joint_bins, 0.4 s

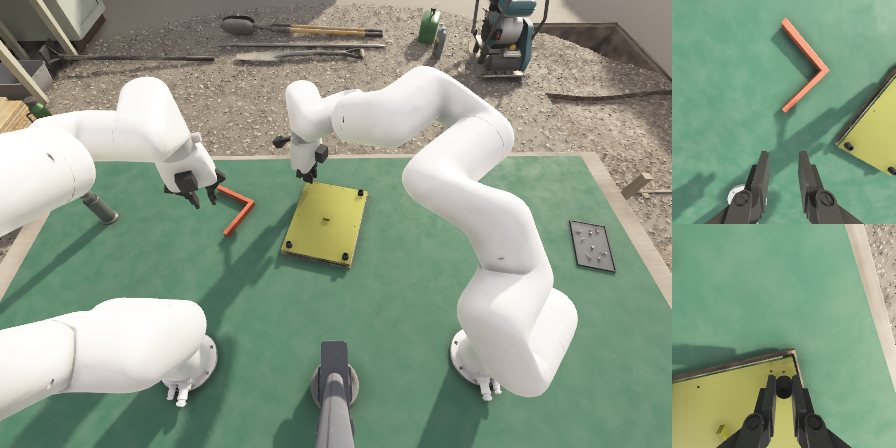R joints 48 42 -13 83 11 56 -29, 558 65 73, 0 0 -100, 88 -48 0, 16. L joints 3 -28 2 148 1 60 20, 379 299 200, 0 0 -100, 27 -96 1, 30. Camera -90 -1 795, 55 -1 -84, -2 -100 0

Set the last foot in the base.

128 129 128 128 128 127 128 0 128 128 128 128 128 128 128 85
